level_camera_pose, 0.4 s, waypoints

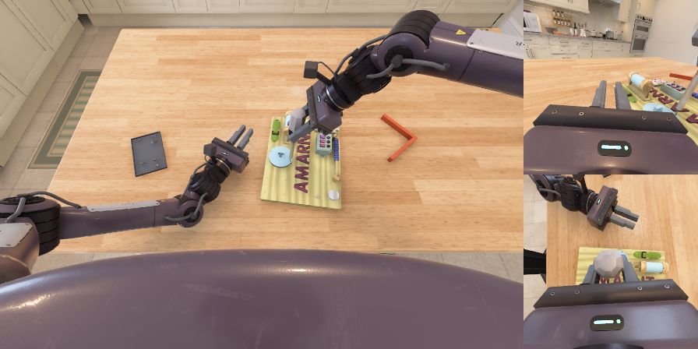R 79 464 370, -57 82 0, 0 0 100, 34. L -47 557 437, 50 -1 87, 87 0 -50, 16. Base. Head 0 62. Camera 637, 0 89 47, 100 0 0
R520616342443582500500500600034 L488639359550499587587500450016 B500500500 E500500

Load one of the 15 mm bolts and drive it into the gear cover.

R520617342442582500500500600000 L488639359550499586586500450016 E500499
